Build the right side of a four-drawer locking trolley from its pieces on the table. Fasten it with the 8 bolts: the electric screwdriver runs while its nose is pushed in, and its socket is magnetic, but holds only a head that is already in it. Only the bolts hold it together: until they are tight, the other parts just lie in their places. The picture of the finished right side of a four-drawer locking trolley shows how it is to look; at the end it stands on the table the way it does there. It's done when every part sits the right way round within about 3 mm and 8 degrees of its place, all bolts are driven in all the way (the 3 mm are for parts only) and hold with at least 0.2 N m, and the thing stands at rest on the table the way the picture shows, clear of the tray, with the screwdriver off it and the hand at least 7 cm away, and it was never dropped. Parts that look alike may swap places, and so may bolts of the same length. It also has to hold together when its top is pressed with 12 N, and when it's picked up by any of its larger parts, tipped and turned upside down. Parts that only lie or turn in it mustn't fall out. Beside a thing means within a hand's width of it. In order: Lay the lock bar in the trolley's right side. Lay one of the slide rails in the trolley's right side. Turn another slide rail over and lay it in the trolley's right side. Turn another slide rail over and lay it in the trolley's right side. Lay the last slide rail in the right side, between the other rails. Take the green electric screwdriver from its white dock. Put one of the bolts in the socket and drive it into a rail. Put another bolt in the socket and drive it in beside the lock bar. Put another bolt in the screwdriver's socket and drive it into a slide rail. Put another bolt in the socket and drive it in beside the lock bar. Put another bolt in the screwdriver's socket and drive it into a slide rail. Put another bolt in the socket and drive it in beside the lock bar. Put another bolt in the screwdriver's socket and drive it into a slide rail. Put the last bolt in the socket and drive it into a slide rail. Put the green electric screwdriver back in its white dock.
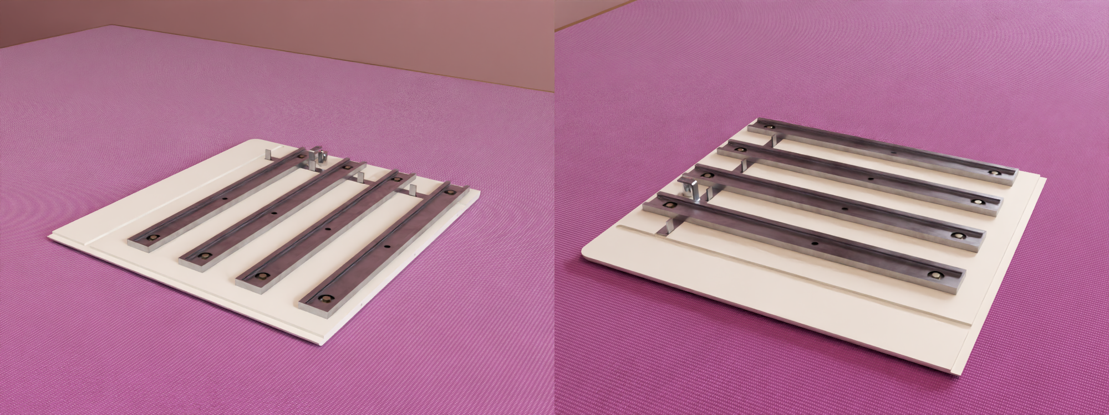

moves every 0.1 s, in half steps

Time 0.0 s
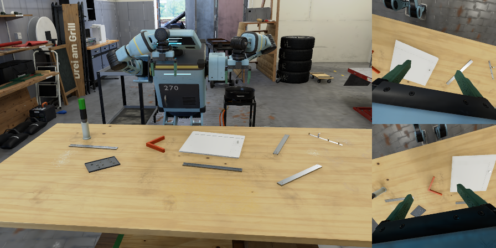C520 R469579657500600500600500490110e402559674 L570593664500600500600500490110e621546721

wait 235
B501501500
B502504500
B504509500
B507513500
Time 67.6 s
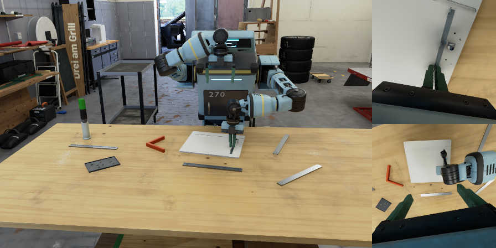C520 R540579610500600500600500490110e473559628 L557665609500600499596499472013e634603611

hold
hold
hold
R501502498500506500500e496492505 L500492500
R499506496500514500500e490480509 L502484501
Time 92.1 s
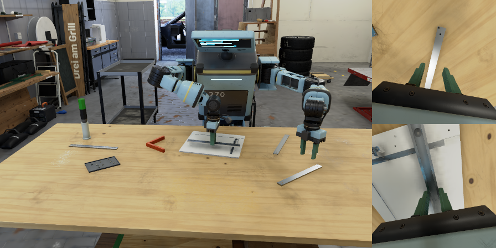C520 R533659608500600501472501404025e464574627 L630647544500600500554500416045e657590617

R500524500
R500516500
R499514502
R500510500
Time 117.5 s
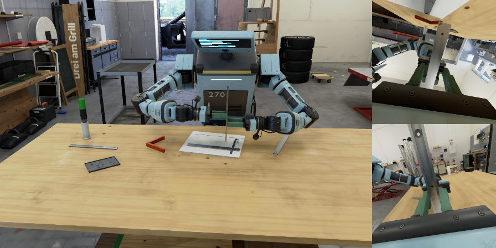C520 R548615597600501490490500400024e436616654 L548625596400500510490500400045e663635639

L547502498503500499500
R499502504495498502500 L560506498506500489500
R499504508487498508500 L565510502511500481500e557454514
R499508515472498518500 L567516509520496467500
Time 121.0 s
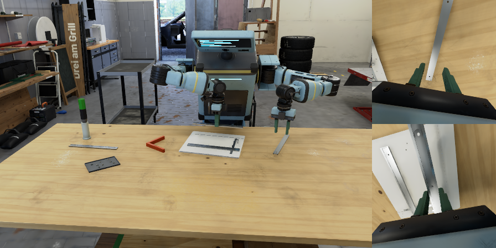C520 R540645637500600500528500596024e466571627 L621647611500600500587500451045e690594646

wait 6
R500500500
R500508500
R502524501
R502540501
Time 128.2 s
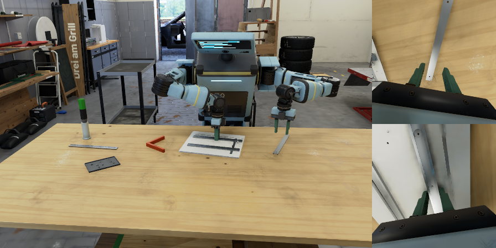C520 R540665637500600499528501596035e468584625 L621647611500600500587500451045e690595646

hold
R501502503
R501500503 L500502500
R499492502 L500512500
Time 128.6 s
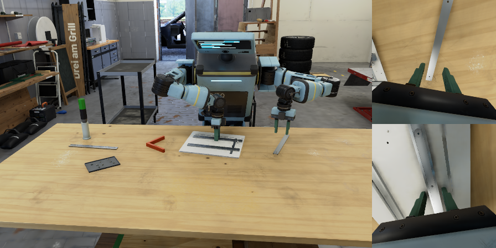C520 R540665637500600500528500596038e468584625 L621648611500600500587500451045e690595646

R498476499 L500528500
R498454499 L500546500
R499440502 L500558500
R500434500 L501560498
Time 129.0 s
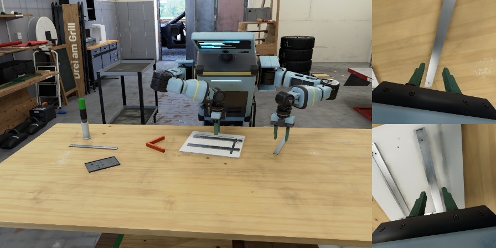C520 R540655637500600500528500596038e467579626 L621658611500600500587500451045e690598646

R500438500 L503554499
R502456501 L502542501
R502474501 L499530502
R500488500 L500518500
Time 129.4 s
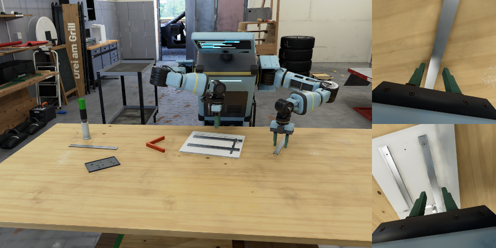C520 R540646637500600500528500596038e466573627 L621666611500600500587500451045e689602646

L500508500
hold
L500500500
L500500500500500500466
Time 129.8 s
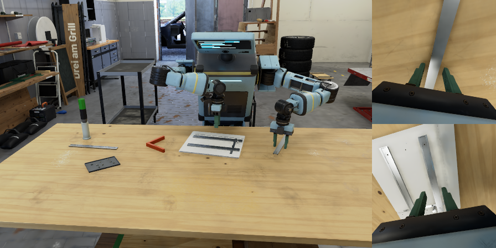C520 R540646637500600500528500596038e466573627 L621667611500600500587500451044e689602646

hold
hold
hold
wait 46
R501498498501506498500 L500494500
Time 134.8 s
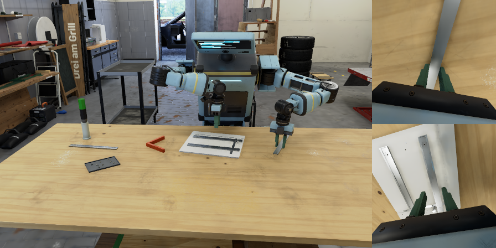C520 R540646637500600500528500596038e466573627 L621667611500600500587500451025e689602646

R500496494500512494504e487494506 L500486500
R498492487501526485500 L496470499499502502500
R496488482502540477500 L492452497501504504500
R494486476504554472500 L481440495502508511500
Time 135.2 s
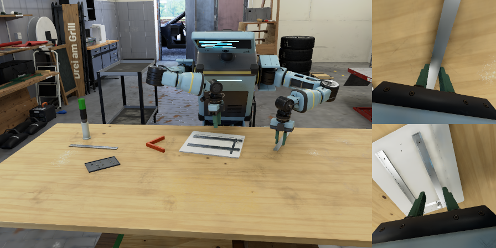C520 R540644634510599500546496589042e459573630 L620661611498600500586501450025e690600646

R494482470508562467500 L465432492500516523500
R494480468514566462500e424526545 L445430488500526536500
R494480468518564462500 L430430487498534546500e503486499
R494478470522562463500 L420428486494538553500
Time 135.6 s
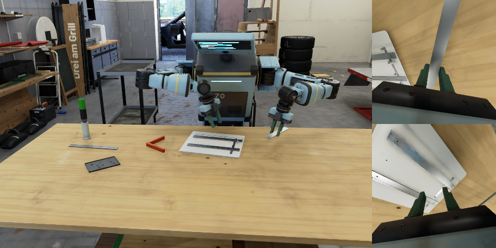C520 R539640628535593498577472557042e443579639 L609646609474596502573521435025e690597646

R494476470524562462500 L417424483488536555500
R491478471529560461500 L416426485486534557500
R490478469533556461500 L418424485483534558500
R490478469538554460500 L416428485481532557500
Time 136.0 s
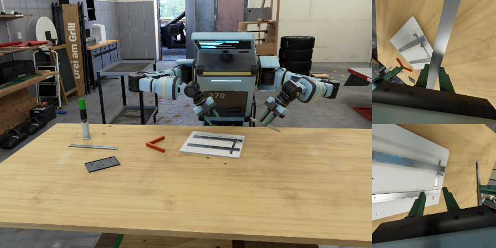C520 R537635621559581495581442510042e432586649 L591630606437578505540537416025e689598645

R490476469542552460504e467522543 L413434481478528556500
R491476471544548461500 L409442482475524557500
R492476469547544459500 L405450481473520558500
R491476471550540461500 L403458480470518559500e455564467
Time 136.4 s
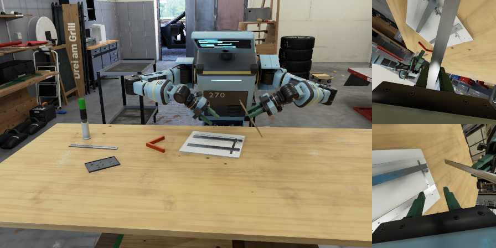C520 R535630615579562494555426461046e426591658 L571617602412546508507531405025e683606639

R488474468551536459500 L403458480468514559500
R488474468554534458500 L409462480470508553500
R487472470557530459500e494528517 L419466482472506547500
R487474470559524460500 L441476487479504535500
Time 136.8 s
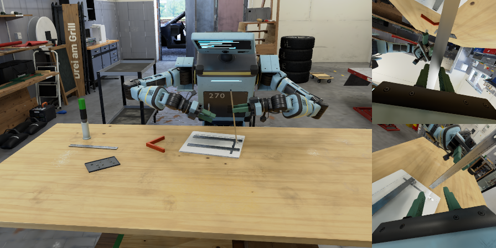C520 R532624608592538492518440422046e423599663 L552608597401510510491507401025e669622633

R489474471560520458500 L464484493487500523500
R491474473560516458500 L482492496493498512500
R493474472559512460500 L494498500
R507478475550508467500e515524488
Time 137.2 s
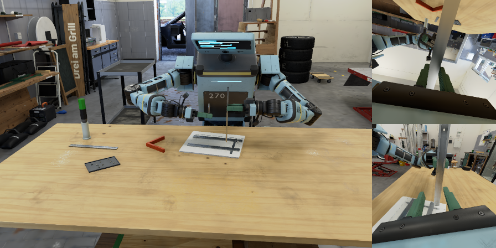C520 R530618601599512492494479402046e424606664 L547606596400500509491500400025e663629632

R526484480539504474500
R544490484523502483500
R555498488511502493500
R550498492
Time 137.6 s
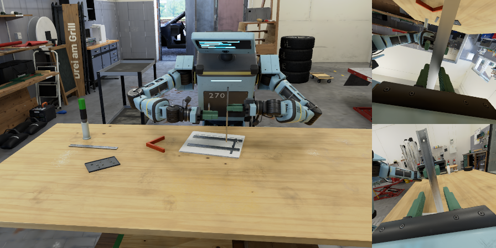C520 R538616597600501491491500400046e430611658 L547606596400500509491500400025e663628633

R535498498500500500500
R518500498
hold
R500500500
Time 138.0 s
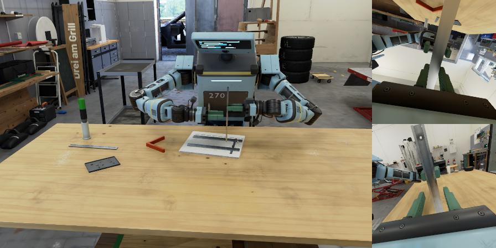C520 R543616597600501491491500400046e432611655 L547606596400500509491500400025e663628633

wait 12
R502500501
R509500499501500498500
R515500499
R520500499
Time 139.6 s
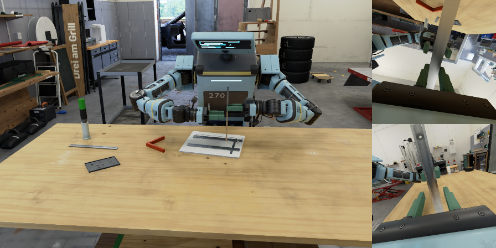C520 R545616597600500491491501400046e433612654 L547606596400500509491500400025e663628633

R520498499
R515500499
R509500499
hold
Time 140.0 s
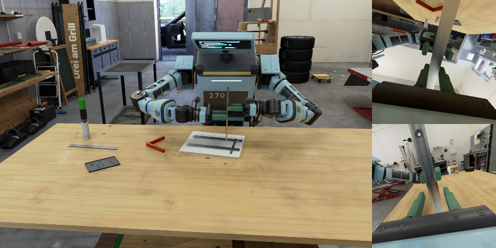C520 R548615596600500491491501400046e435612652 L547606596400500509491500400025e663628633

hold
R500500500500500500464
hold
hold
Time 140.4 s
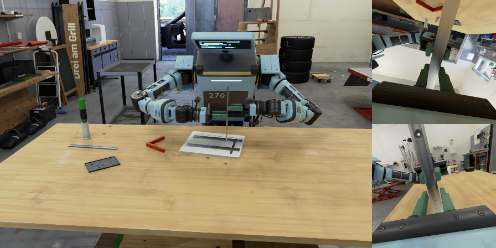C520 R548615596600500491491501400031e435612652 L547606596400500509491500400025e663628633

hold
hold
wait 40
L500500500499500502520
hold
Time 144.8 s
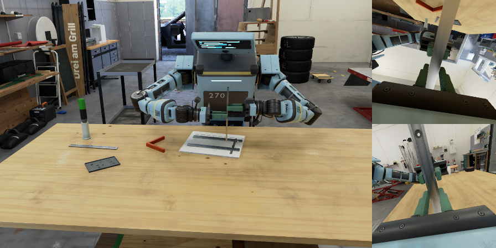C520 R548616596600500491491501400024e435612652 L547606596400500509491500400034e663628633

hold
hold
L503500499
R500500500 L511500500
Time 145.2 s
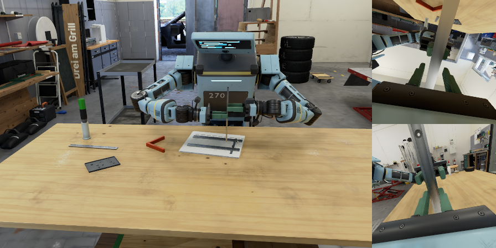C520 R548615596600500491491501400024e435612652 L547606596400499509491500400045e663629633

L525500501501502498500
L543500499
R500500500501498503500 L556504497498500493500e541484521
R497504501501498509500 L569514497497500484500
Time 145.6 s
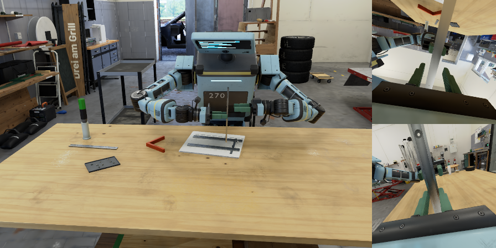C520 R548616596600502492492501400024e435612652 L558607596401504510490500400045e669627636

R496512501504500518500e491452490 L576524502498500471500
R492520499507502532500 L579536505495500456500
R486528497509502546500 L582546508494500445500
R480534497511502557500e504388478 L586550510495500438500e546424514
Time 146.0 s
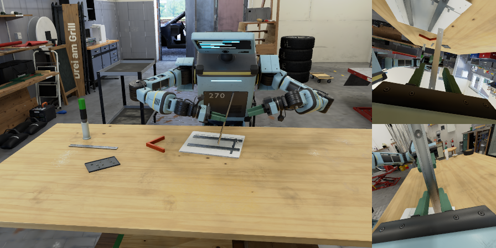C520 R546621596595529491490504401024e433596649 L575615597408537509490500400045e681615641

R476538496514502562500e517388476 L588552509494500434500
R474538497513504564500 L588552509494500434500
R472536496512506566500 L588550509494500434500
R470534495512506566500 L590548509494502434500
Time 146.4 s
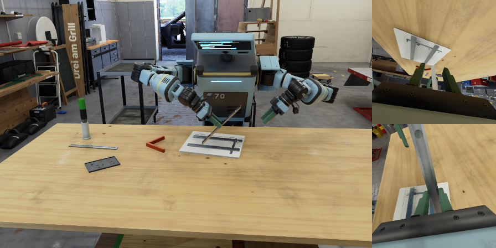C520 R541629596575566494485507401024e440571643 L592625599432573506491500400045e687603643

R467534497510506565500e573402473 L595548509494502434500e506466500
R467532497510506565500e574434471 L595546509494500434500
R469532497508508565500e573460469 L592540510493500436500
R470532500507508562500e572480466 L582536508496500441500
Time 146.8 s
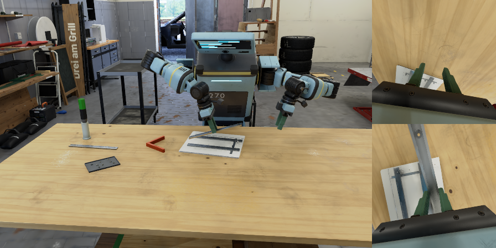C520 R533637595529596497476504403024e455556637 L615636601478598502491500400045e688597644

R474530501506506553500e568490469 L566526505496500452500
R480530501506504543500e554506473 L544518503497502467500
R489530502504504529500 L525512503498502482500
R496522501502502513500e518514485 L510506502
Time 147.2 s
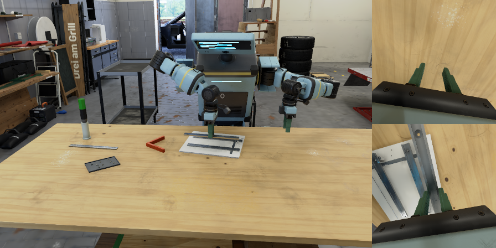C520 R529644595501600500472500404024e467556632 L624639602499600500490500400045e688597643

R499514502 L502502501501500498500
R501506503
hold
hold
hold
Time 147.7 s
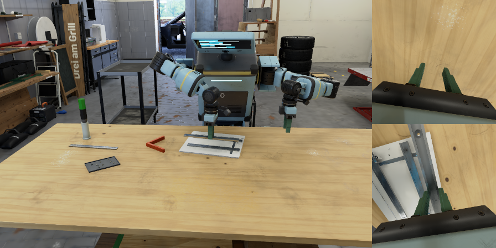C520 R529645595501600500472500404024e468557631 L624639602500600500490500400045e688596643

R500500500
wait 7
R500504500
R499520497
R499542497
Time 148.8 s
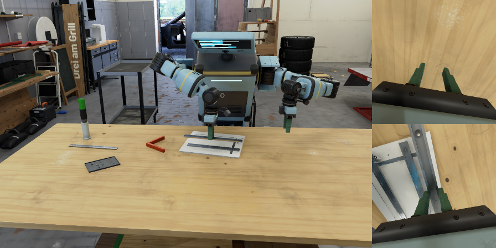C520 R529646595501600500472500404024e468558630 L624639602500600500490500400045e688596643

R503562499
R502566501
R499556502
R499540502
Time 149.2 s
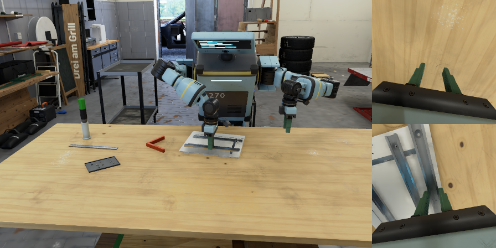C520 R529660595500600500472500404024e470566627 L624639602500600500490500400045e688596643

R500528500
R500520500
R500510500
R500506500
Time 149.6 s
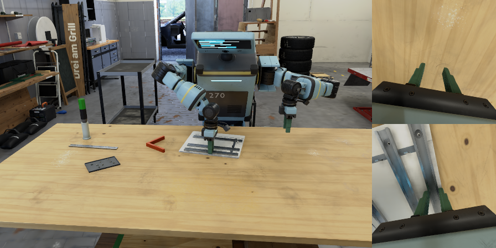C520 R529665595500600500472500404024e470569626 L624639602500600500490500400045e688596643

hold
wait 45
R502502501500500500515
R502502501500500500514
R500502500
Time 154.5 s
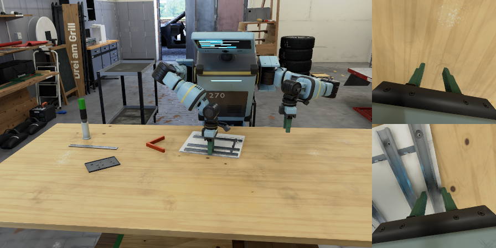C520 R529665595500600500472500404038e471569626 L624639602500600500490500400045e688596643

hold
R500496500
R500490500
R500476500e501480504
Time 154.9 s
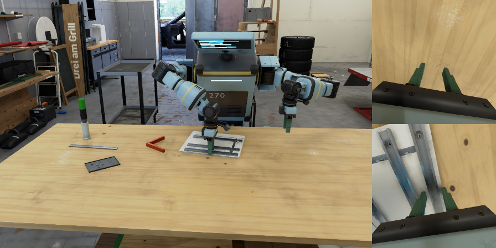C520 R529664595500600500472500404038e470568626 L624639602500600500490500400045e688596643

R497458501
R496438501
R490424503
R483414505
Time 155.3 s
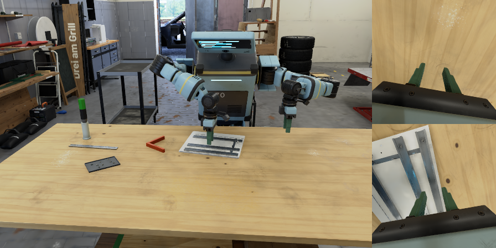C520 R527649595500600500472500404038e468561629 L624639602500600500490500400045e688596643

R477412511
R473408511502500501500
R473406511e460474534
R473404511
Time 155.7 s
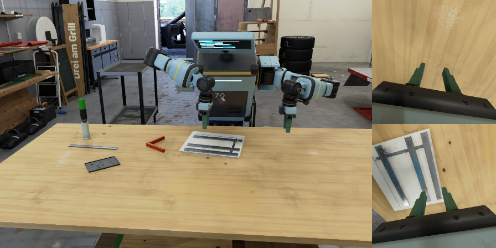C520 R521629598500600500472500404038e459553636 L624639602500600500490500400045e688596643

R470406517e462480533
R472404518e461486531
R471408515e464500523
R473412511e472504520
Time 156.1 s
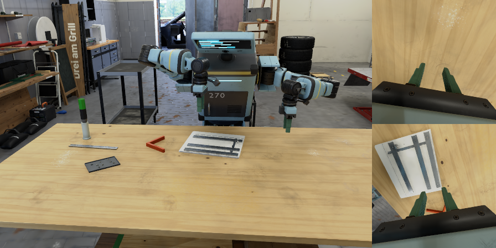C520 R515608601500600500472500404038e451550643 L624639602500600500490500400045e688596643

R475422510e480504514
R482438508
R488460504
R493478502
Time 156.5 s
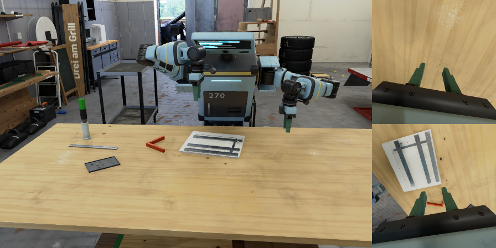C520 R512597603500600500472500404038e448549646 L624639602500600500490500400045e688596643

hold
R500498500
hold
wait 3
B500498500
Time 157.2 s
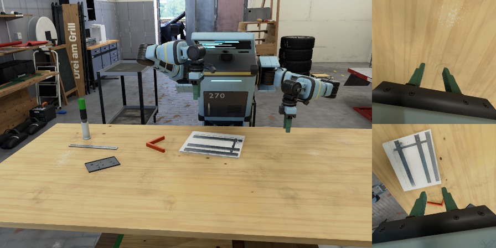C520 R511596603500600500472500404038e448549646 L624639602500600500490500400045e688596643

B500496499
B500494499
B500492499
B500490499
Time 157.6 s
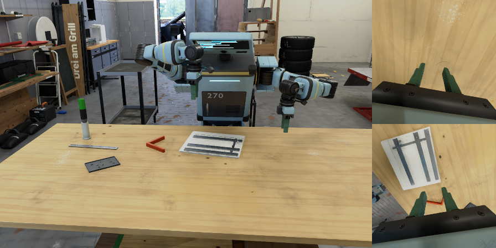C520 R508596603500600500472500404038e446549647 L620639602500600500490500400045e685596643

B499488498
B499486498
B500484497
B500482497
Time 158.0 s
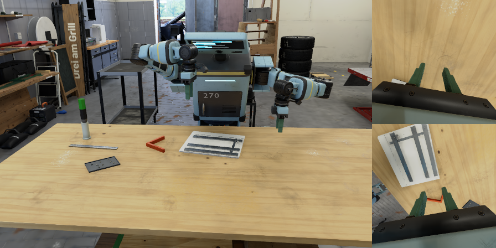C520 R502596604500600500471500404038e439549648 L614639602500600500489500401045e679596643

B499480497
B499478497
B499476496
B500474496
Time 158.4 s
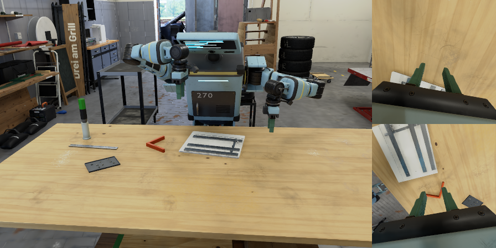C520 R490596606500600500470500405038e429549651 L602639603500600500488500401045e669596643

B500472496
L500500500 B499471496
B499470495
B499469495
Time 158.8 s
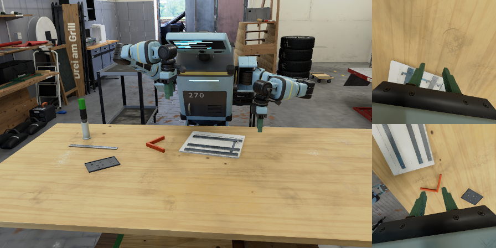C520 R476596609500600500469500405038e416549654 L588639604500600500487500401045e655596643

B499467495
B499466495
B499465494
B499464494
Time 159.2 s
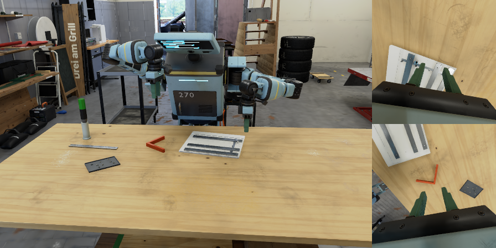C520 R459596612500600500467500406038e400549658 L571639605500600500485500401045e640596643

B499463494
B499462494
B499461494
B499460494
